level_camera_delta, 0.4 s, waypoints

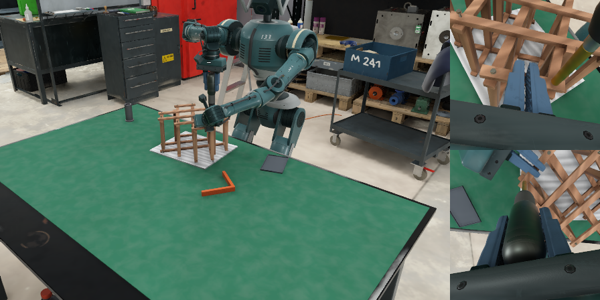R -50 482 1538, 0 100 0, -93 0 36, 34. L -86 635 1522, -25 52 82, 96 1 28, 4. Base. Camera 821, 0 44 90, 100 -1 0

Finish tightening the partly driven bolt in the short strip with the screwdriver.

R499504499500500500466 L501506500499500499503 B500500500
